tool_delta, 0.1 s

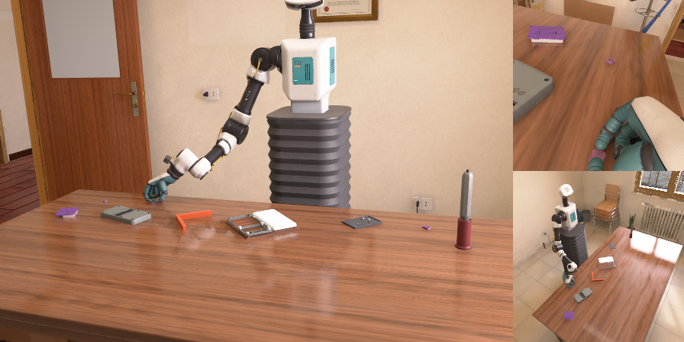R -437 650 2058, -21 89 -41, -90 -1 43, 3, tips 18 33 107, 19 58 108, 6 44 66, -10 41 59, -22 40 54. Base. Camera 653, -1 25 97, 100 4 0

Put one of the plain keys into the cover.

R501500497505494487498t500502498i500497498m500500500r500500501l501500501 B500500500
